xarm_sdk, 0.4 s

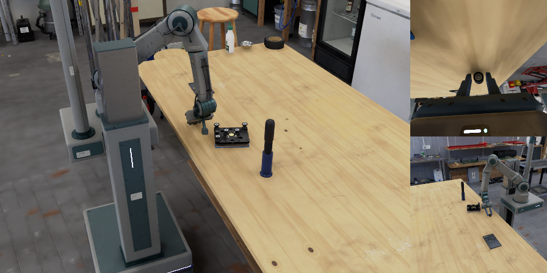R 22 -338 18, 70 -3 -71, 4 100 0, 33. Base. Camera -1564 210 1006, 79 -30 -54, -36 -93 -1
arm.set_servo_cartesian([21.9, -337.5, 17.8, -179.7, 44.5, 178.1])
arm.set_gripper_position(252)
base.move(0.0, 0.0, 0.0)

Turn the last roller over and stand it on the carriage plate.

arm.set_servo_cartesian([22.9, -336.8, 17.6, -179.5, 45.0, 177.8])
arm.set_gripper_position(0)
base.move(-0.1, -0.2, 0.0)
